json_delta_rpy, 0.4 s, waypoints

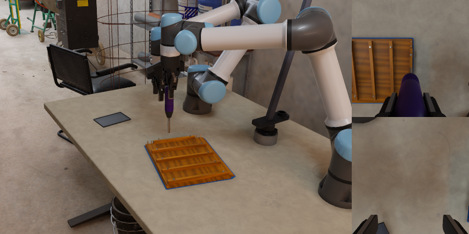R 332 -359 911, 0 0 -100, 26 97 0, 84. L 389 -183 1000, -1 0 -100, -26 -97 0, 36. Camera 1157 989 1547, -51 -75 -43, -83 55 4

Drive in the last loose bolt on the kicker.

{"right": {"position": {"x": 0.2, "y": -0.2, "z": 0.1}, "rotation": {"roll": -0.1, "pitch": 0.2, "yaw": 0.0}}, "left": {"position": {"x": 45.8, "y": -10.7, "z": 0.3}, "rotation": {"roll": -0.4, "pitch": -0.4, "yaw": 0.0}, "grip": 0.31}}
